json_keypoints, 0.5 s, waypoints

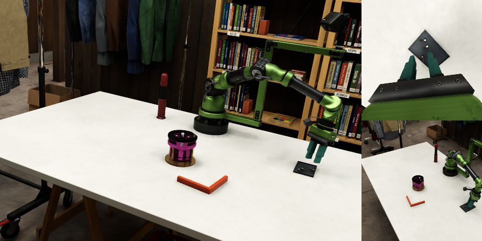R 190 511 62, 17 -12 -98, -56 -83 0, 32. Camera 1676 620 633, -86 -40 -32, -45 89 9
{"arm": {"points": [169.7, 525.3, 179.1, 205.0, 532.3, 61.7, 175.7, 489.4, 61.9]}}

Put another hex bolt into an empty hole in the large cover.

{"arm": {"points": [176.9, 521.2, 139.2, 206.7, 519.8, 21.8, 187.6, 493.0, 21.9]}}
